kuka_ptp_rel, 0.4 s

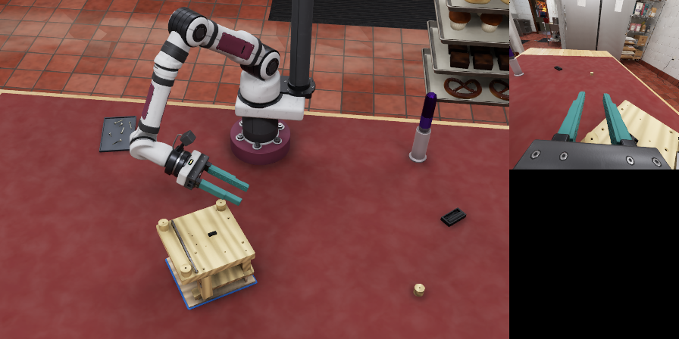R joints 35 43 108 31 102 -5, 371 -1 187, 22 93 -31, 97 -23 0, 34. Camera 1340 169 1224, -71 -10 -70, -13 99 -1

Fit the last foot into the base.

PTP_REL {A1 -14.28, A2 -3.48, A3 3.94, A4 12.96, A5 -11.91, A6 6.71}
